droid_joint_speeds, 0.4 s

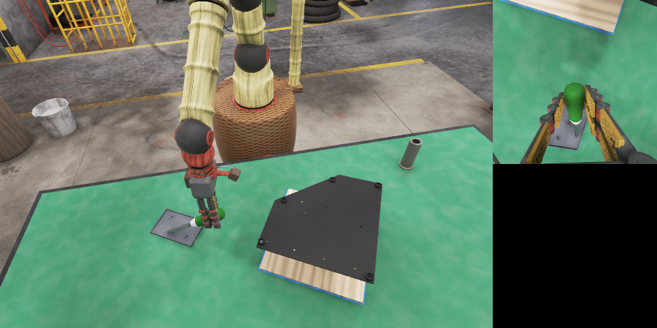R joints 25 11 39 86 3 41 79, 557 -235 95, 7 0 -100, 96 -27 6, 35. Torso joints 141. Base. Camera 1067 -198 776, -71 10 -70, 20 98 -6

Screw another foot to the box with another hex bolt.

[0.08, 0.01, 0.00, -0.01, 0.01, 0.00, -0.08, 0.80, 0.000, 0.000, 0.000, 0.000]
